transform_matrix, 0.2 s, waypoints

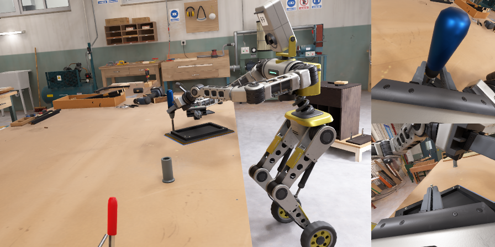R 526 -40 98, 8 100 -4, 100 -8 1, 2. L 669 -62 144, 57 -63 -52, -74 -67 0, 34. Base. Camera 937 1622 521, -19 -95 -26, -97 22 -8
right matrix: -0.002 0.997 0.082 0.526 0.043 -0.082 0.996 -0.040 0.999 0.005 -0.043 0.098; gripper: 0.002
left matrix: 0.348 -0.743 0.571 0.669 -0.387 -0.669 -0.634 -0.062 0.854 0.000 -0.521 0.144; gripper: 0.034
base: 0.000 0.000 0.000

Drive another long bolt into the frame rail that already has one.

right matrix: -0.002 0.997 0.082 0.531 -0.001 -0.082 0.997 -0.029 1.000 0.002 0.001 0.099; gripper: 0.004
left matrix: 0.350 -0.742 0.572 0.669 -0.383 -0.671 -0.635 -0.062 0.855 0.003 -0.518 0.139; gripper: 0.024
